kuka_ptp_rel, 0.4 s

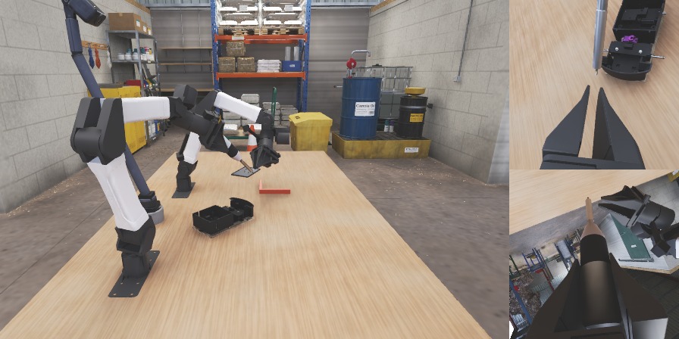R joints 68 -17 110 29 127 37, 269 9 257, 81 41 -43, -33 91 26, 36. L joints 7 21 91 68 37 51, 377 106 167, -9 -79 -60, -73 46 -50, 12. Camera 368 -1014 498, 0 96 -30, 100 -1 -1

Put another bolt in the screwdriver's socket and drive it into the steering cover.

R: PTP_REL {A1 -1.66, A2 -0.01, A3 -3.25, A4 7.43, A5 -6.13, A6 -5.63}
R: GRIP(26.1)
L: PTP_REL {A1 0.00, A2 0.00, A3 -0.01, A4 0.00, A5 0.00, A6 -0.20}
